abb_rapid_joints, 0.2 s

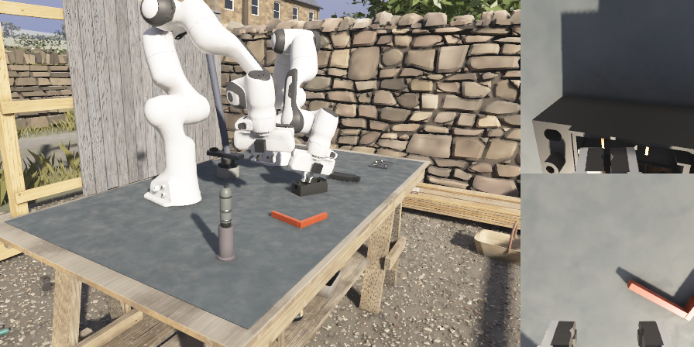R joints -7 -24 16 166 32 44 -121, 378 -288 192, -6 25 -97, 97 26 1, 40. L joints 43 24 3 133 29 30 -11, 397 -5 54, -24 -14 -96, 46 86 -24, 4. Camera 1057 -1378 490, -52 81 -27, 84 54 2
T_ROB_R: MoveAbsJ [-6.7,-24.2,16.5,165.6,31.8,44.2,-121.0], vmax, fine, tool0;
T_ROB_R: g_MoveTo 39.8;
T_ROB_L: MoveAbsJ [42.5,24.1,2.7,132.7,29.5,30.4,-10.7], vmax, fine, tool0;
T_ROB_L: g_MoveTo 4.3;

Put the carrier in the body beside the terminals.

T_ROB_L: MoveAbsJ [43.0,21.9,1.9,132.7,27.9,32.9,-9.0], vmax, fine, tool0;
T_ROB_L: g_MoveTo 7.2;
